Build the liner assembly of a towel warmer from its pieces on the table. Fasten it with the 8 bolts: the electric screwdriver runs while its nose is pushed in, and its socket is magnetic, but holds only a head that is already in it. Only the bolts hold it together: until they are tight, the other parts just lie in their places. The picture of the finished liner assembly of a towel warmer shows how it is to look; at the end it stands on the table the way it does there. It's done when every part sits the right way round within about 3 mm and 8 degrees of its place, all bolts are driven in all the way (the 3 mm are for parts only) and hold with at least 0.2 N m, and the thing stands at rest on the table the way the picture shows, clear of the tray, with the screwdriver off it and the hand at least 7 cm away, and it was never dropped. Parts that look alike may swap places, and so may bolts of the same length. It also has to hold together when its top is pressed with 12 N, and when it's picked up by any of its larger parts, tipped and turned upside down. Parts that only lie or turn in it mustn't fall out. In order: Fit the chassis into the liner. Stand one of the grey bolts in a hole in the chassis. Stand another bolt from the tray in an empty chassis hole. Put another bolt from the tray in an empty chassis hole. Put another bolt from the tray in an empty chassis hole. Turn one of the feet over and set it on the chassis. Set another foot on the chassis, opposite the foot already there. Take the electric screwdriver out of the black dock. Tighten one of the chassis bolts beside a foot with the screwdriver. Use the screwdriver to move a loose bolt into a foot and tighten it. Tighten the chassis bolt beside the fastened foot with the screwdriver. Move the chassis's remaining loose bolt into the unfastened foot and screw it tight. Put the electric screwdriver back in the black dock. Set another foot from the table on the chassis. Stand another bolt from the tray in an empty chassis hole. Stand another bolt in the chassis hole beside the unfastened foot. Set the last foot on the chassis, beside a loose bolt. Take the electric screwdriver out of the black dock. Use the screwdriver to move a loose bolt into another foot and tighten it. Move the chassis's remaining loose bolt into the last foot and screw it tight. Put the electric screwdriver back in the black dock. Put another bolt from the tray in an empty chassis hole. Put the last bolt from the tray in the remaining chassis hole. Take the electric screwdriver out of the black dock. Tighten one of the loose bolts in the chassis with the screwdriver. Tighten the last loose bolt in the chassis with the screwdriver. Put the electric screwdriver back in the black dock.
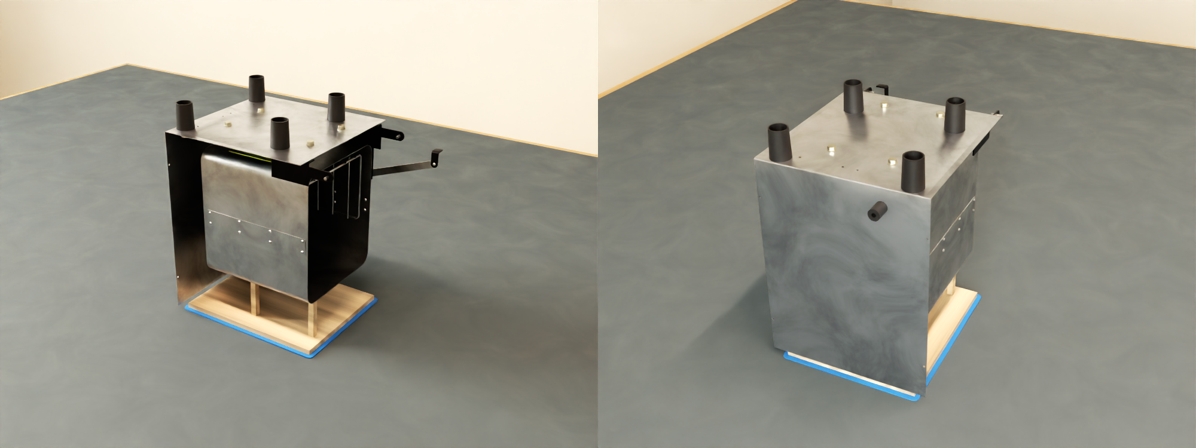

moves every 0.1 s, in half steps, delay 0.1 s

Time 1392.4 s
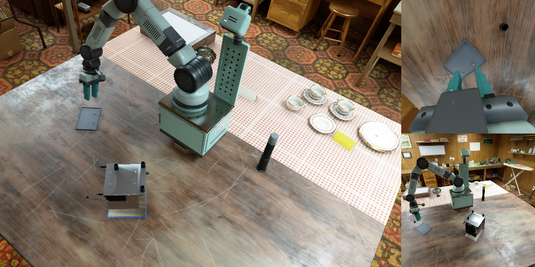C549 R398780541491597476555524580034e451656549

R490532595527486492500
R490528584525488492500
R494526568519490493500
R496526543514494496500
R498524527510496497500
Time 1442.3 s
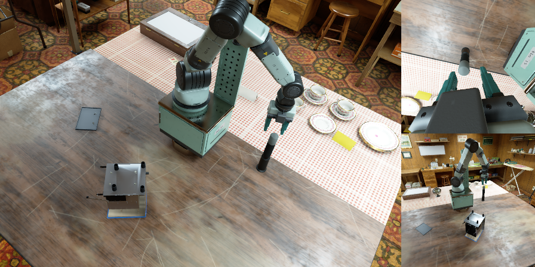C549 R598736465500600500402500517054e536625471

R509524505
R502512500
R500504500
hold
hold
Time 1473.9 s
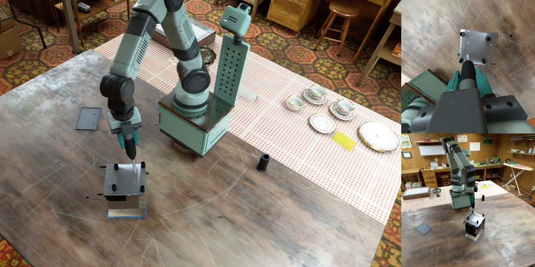C549 R464718422509599495407507465035e485621492

R500498500
hold
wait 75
R500500500
R500502500
R500502500
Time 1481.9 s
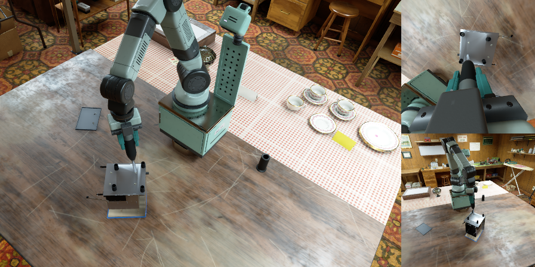C549 R464719422509599495407507465035e485621492

R500502500
R500502500
R500502500
hold
hold
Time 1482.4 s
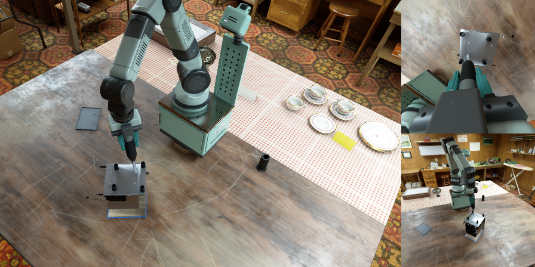C549 R464720422510599495407507465035e484622491

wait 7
R500492500
R500482500
R504472497503498504500
R507468495505500507500
R515466494506500511500
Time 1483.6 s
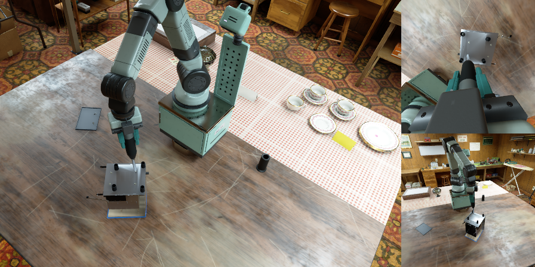C549 R465716422507600496407506464035e486621492

R519466493506500511500
R523476505505500509500
R525490518
R524500527
R522502527
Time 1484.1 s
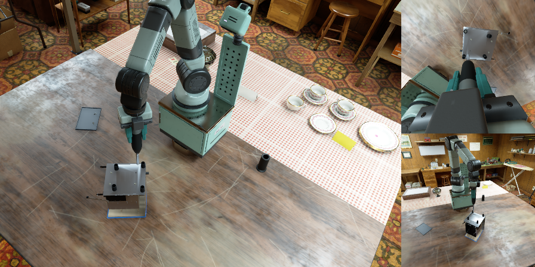C549 R471711424500600500407500464035e495618493

R519500519
R512498510
hold
R500498502
hold
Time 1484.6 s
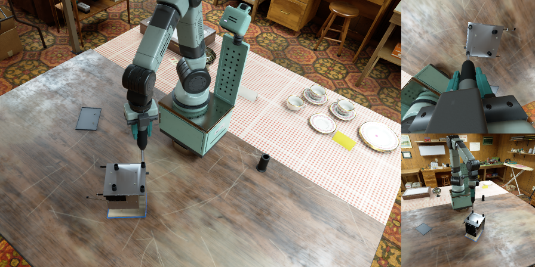C549 R474711427500600500407500464035e501617495

hold
hold
hold
hold
hold
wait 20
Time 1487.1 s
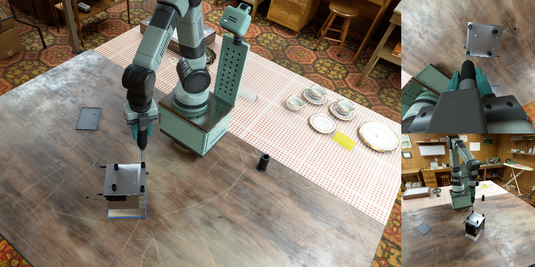C549 R474711427500600500407500464035e501617495

hold
hold
hold
hold
hold
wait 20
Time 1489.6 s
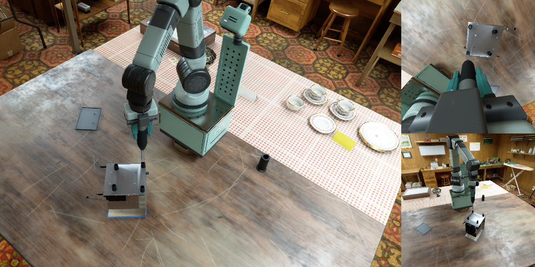C549 R474711427500600500407500464035e501617495

hold
hold
hold
hold
hold
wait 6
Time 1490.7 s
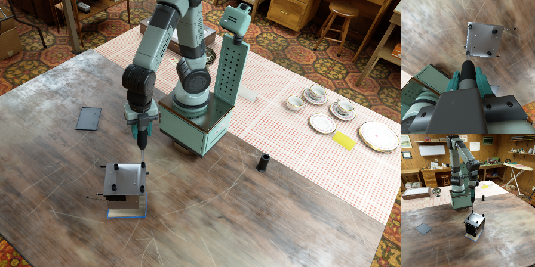C549 R474711427500600500407500464035e501617495

hold
hold
hold
hold
hold
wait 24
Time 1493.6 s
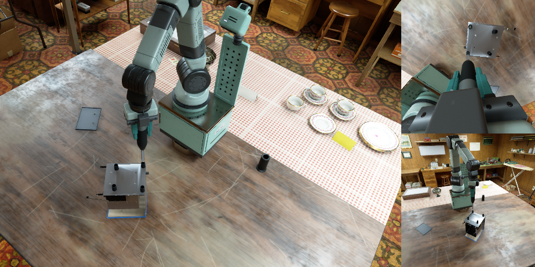C549 R474711427500600500407500464035e501617495

hold
hold
hold
hold
hold
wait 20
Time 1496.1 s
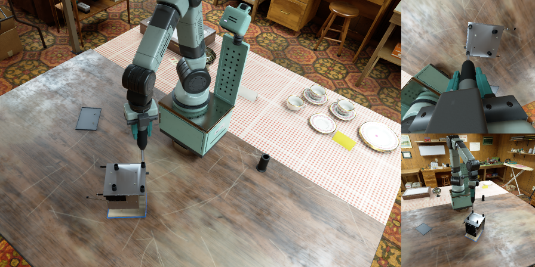C549 R474711427500600500407500464035e501617495

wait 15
R500500500
R500508498
R502514498502500500500
R502512498
R500506498
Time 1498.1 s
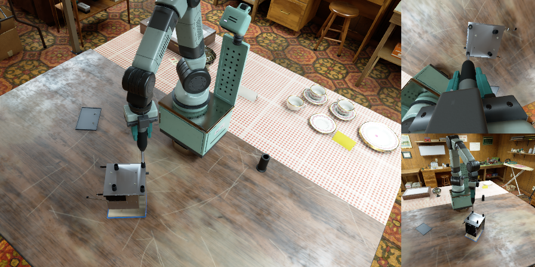C549 R474713427500600501407500465035e500617495

hold
hold
hold
hold
hold
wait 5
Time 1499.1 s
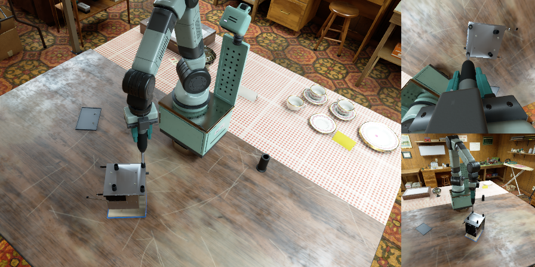C549 R474714427500600501407500464035e499617494

hold
hold
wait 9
R500502500
R500506500
R500508500
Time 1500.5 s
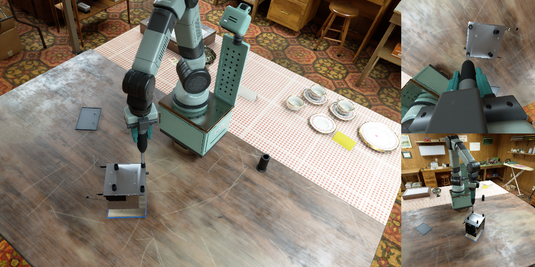C549 R474715427500600501407500464035e498617494

R500506500
R500506500
R500508500
R500508500
R500506498
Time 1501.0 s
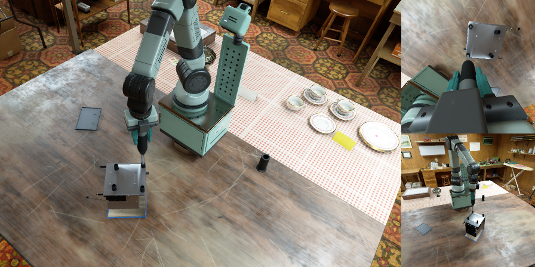C549 R474718427500600501407500464035e497618493

R500504498
R500502500
hold
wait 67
R498498500
hold
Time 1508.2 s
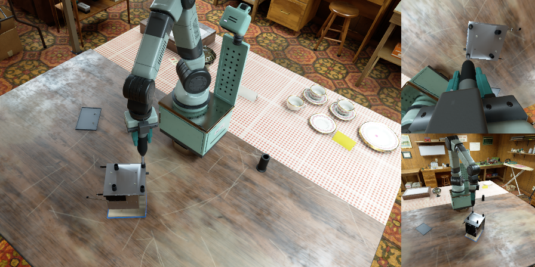C549 R474719427500600501407500464035e496618493

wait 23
R500500500
hold
R500502500
hold
hold
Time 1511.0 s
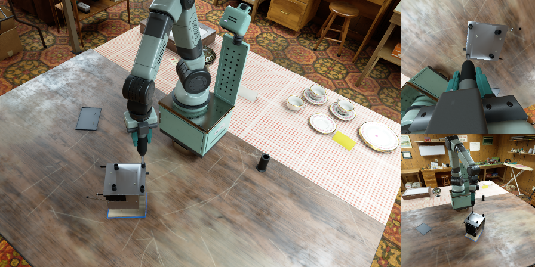C549 R474719427500600501407500464035e495618493

R498502500
hold
R500504500
hold
R500504500
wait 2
R500504500
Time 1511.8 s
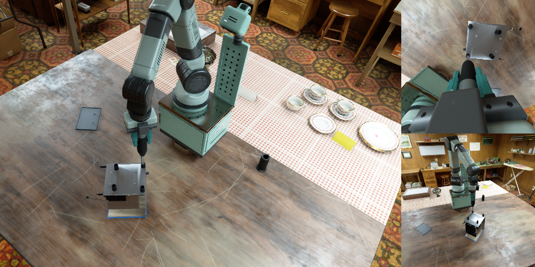C549 R474720427500600501407501464035e495618492

hold
hold
hold
hold
hold
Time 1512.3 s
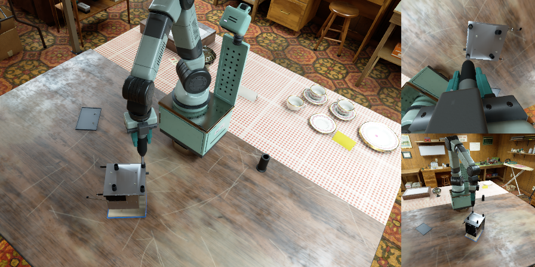C549 R474720427500600501407501464035e495618492

R500504500
hold
R500506500
hold
hold
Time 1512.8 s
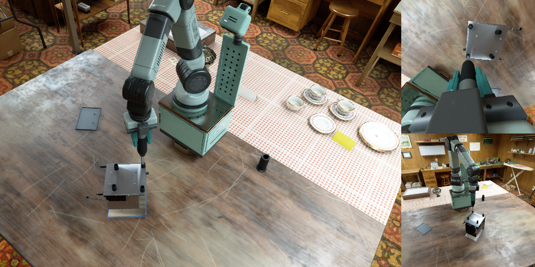C549 R474720427500600501407501464035e495618492

hold
hold
hold
hold
R500506500
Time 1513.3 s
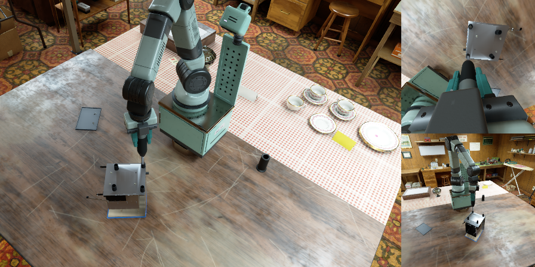C549 R474720427500600501407501464035e495618492

hold
hold
hold
hold
hold
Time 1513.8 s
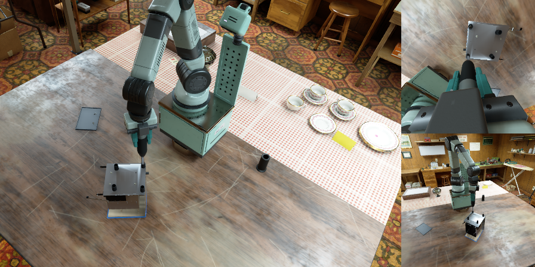C549 R474720427500600501407501464035e494618492

hold
hold
R500506500
hold
hold
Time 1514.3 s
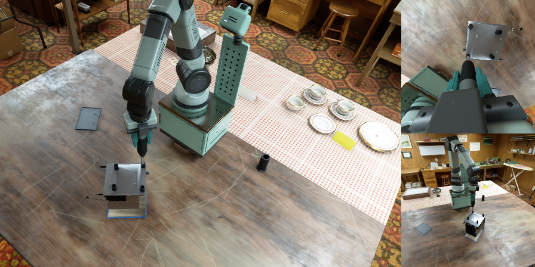C549 R474720427500600501407501464035e494618492

hold
hold
hold
R498506500
hold
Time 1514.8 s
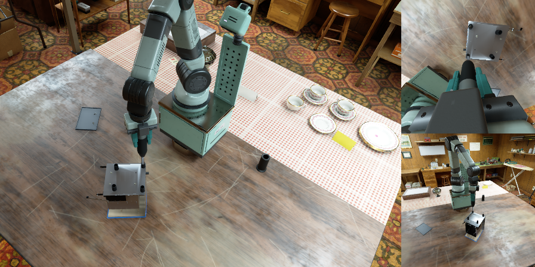C549 R474721427500600501407501464035e494618492

hold
R500504502
hold
hold
hold
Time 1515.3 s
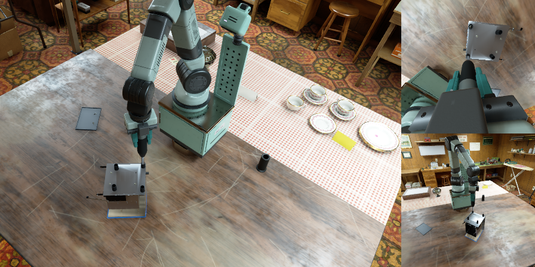C549 R474721427500600501407501463035e494618492

hold
hold
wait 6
R500500500
R500494500
R500484500
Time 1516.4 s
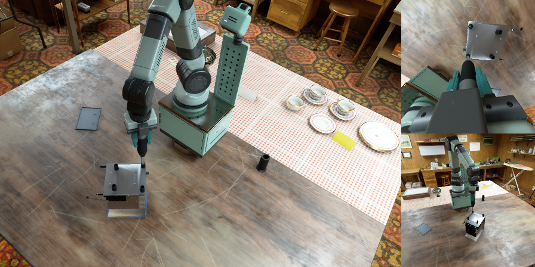C549 R474720427500600501407501464035e495618492

R500476500
R500462500
R500454500
R500456498
R500462498
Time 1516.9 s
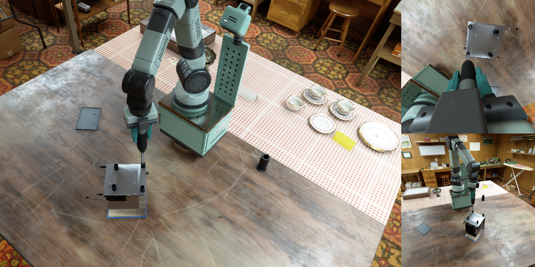C549 R474713427500600501407500464035e499617494

R500472498
R500484500
R500492500
hold
hold
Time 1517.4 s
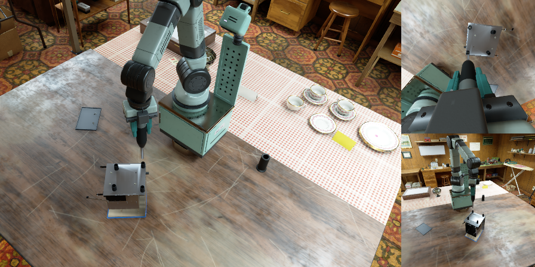C549 R474707427500600501407500464035e502616495

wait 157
R498498498
R491498491500498500500
R479498483500496500500
R463500471500494500500
R449500459500490500500
